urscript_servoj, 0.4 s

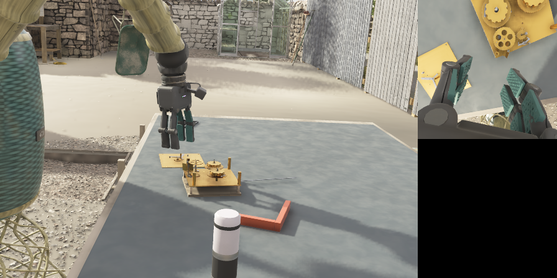R joints 138 25 53 124 -63 -57 -69, 568 -1 106, 10 3 -99, -52 -85 -8, 58. Torso joints 431. Camera 636 -1192 428, 1 97 -26, 100 0 5
servoj([2.4024, 0.4314, 0.9306, 2.1682, -1.1026, -0.9886, -1.2120])
rq_move(122)
set_torso([0.431])

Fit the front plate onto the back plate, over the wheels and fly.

servoj([2.4381, 0.3120, 0.9021, 2.1163, -0.9787, -0.9352, -0.7536])
rq_move(144)
